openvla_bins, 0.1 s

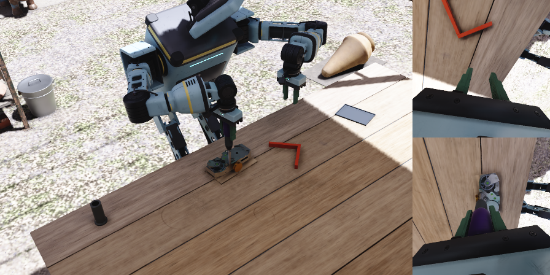R 83 -12 1781, 7 78 62, -69 -40 60, 36. L 346 -159 1949, 8 78 62, -69 -41 60, 39. Base. Camera 1288, -8 -78 -62

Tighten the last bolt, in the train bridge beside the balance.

125 125 123 128 128 128 61 128 128 128 128 128 128 91 128 128 128
